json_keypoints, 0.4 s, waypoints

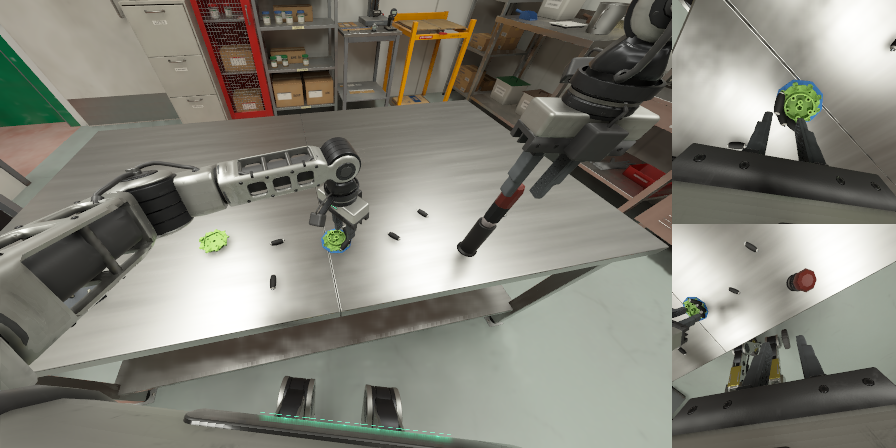R 405 -259 270, 0 0 -100, 0 -100 0, 34. L 463 16 62, 6 -7 -100, 67 75 -1, 32. Base. Head 5 50. Camera 116 7 498, 64 6 -77, 9 -100 0
{"right": {"points": [404.6, -259.1, 389.6, 404.7, -232.0, 269.6, 404.7, -286.5, 269.7]}, "left": {"points": [456.6, 24.1, 181.6, 480.9, 35.2, 61.7, 446.1, -3.7, 62.4]}, "base": [0.0, 0.0, 0.000], "head": [0.088, 0.874]}

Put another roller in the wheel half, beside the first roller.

{"right": {"points": [405.2, -260.1, 389.5, 404.9, -232.2, 269.6, 404.8, -286.7, 269.3]}, "left": {"points": [495.1, 16.6, 190.8, 512.6, 35.5, 70.8, 477.8, -3.5, 70.9]}, "base": [0.0, 0.0, -0.001]}
